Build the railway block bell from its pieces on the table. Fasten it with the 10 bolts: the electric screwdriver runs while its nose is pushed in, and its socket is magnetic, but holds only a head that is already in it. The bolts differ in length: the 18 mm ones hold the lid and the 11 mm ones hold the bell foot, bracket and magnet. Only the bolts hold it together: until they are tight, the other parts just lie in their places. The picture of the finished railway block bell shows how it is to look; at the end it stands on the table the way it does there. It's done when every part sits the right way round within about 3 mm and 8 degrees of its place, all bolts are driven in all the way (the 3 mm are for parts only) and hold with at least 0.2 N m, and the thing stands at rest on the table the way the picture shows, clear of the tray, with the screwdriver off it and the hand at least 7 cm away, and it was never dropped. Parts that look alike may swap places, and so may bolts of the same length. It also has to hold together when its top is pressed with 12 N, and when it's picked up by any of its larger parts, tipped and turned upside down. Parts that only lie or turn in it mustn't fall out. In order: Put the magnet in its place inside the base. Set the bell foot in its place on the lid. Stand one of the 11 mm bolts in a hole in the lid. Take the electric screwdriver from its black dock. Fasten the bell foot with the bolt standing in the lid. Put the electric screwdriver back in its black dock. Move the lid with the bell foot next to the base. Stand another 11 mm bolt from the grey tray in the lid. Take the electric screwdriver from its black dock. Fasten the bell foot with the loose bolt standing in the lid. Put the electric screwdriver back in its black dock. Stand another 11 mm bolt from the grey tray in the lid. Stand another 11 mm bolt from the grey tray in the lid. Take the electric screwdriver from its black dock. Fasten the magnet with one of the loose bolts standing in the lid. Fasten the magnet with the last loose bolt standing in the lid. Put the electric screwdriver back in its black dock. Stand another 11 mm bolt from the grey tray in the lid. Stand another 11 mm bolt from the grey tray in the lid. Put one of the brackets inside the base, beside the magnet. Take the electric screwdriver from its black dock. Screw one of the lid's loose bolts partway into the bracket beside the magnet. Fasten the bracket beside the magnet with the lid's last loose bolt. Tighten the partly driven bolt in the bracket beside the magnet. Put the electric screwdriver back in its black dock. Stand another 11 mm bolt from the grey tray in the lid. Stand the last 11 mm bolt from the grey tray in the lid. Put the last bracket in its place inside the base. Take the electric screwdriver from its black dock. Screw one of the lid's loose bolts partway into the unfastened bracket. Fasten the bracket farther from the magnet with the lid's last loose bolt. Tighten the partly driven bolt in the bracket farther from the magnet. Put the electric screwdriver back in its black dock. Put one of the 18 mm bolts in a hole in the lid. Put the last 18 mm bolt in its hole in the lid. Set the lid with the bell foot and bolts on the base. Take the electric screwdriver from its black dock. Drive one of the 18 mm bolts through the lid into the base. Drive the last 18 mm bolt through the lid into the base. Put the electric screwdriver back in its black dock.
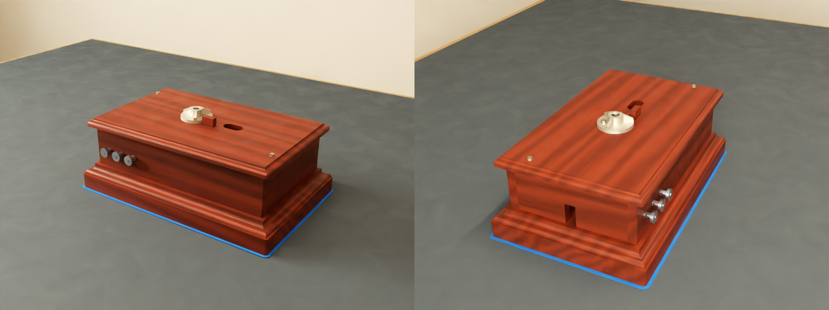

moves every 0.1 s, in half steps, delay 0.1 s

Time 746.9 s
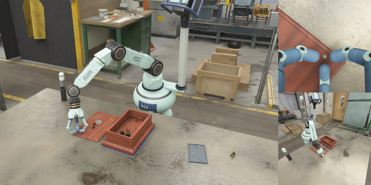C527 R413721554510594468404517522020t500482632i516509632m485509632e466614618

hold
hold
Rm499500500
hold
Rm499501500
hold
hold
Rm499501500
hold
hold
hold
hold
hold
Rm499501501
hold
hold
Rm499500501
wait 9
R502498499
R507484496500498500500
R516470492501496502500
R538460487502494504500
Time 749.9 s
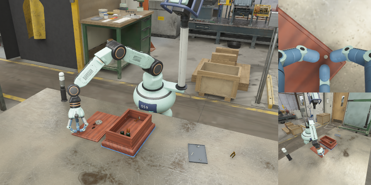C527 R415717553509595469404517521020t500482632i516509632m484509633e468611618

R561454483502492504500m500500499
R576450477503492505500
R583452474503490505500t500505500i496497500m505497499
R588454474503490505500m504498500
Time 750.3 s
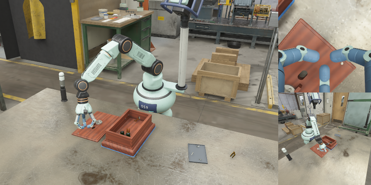C527 R431707549507595471402512514019t500483632i515509632m485509632e479600618

R588456474503490505500m504498500
R589458473504490503500t500499500i499500500m501500500
R592462474504490503500t500503498i495497497m505497497
R593464471503488505500t500508495i489494492m510494492
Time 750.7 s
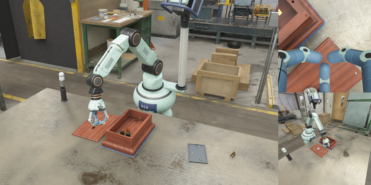C527 R451698543506596473401508507011t500486632i511506632m489507632e492591619

R592468469503488505500t500511493i486492489m514492489
R594470468504488504500t500509495i489494492m511494492
R599474470504488504500t500505498i493496496m507496496
R602478471503488505500t500496504i504503504m496502505
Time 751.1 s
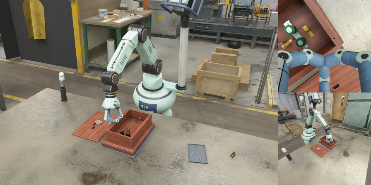C527 R475690535503597477400502497000t500492630i506503629m494503629e502586619

R601482474503488505500m496502504
R598488473504488504500
R598490468504486504500
R597496467504486504500
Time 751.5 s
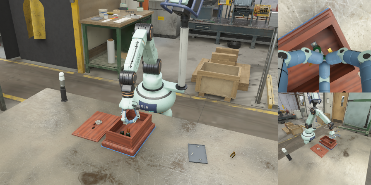C527 R494688530501598480401498489007t500488633i510506632m490505632e511585618

R600502468503488505500
R603506468503488505500
R604508470504486504500
R601512469504486504500
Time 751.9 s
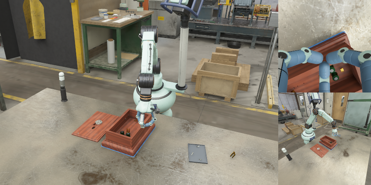C527 R516689523498598482402494479007t500488633i510506632m490505632e519588612

R597518469504488503500
R593522471504488503500
R597524471502488504500
R599528470502488504500
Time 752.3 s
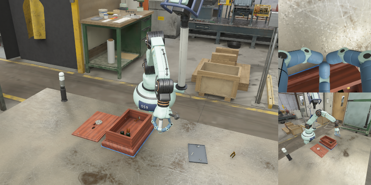C527 R537693516496599485405492470007t500488633i510506632m490505632e528595604

R597530471504488504500
R594534473504490504500
R592536474502490504500
R589538473502488504500
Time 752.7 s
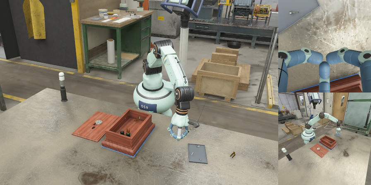C527 R559700510493599488408489462007t500488633i510506632m490505632e540607596

R588540474504490503500
R584542476503490501500
R572540479501490502500
R561534483501492502500
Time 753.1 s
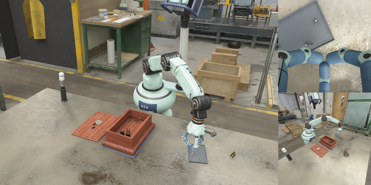C527 R577709505492599490412488454007t500488633i510506632m490505632e551624590

R546532486501494502500
R527528491501496502500
R512522496
R502512499
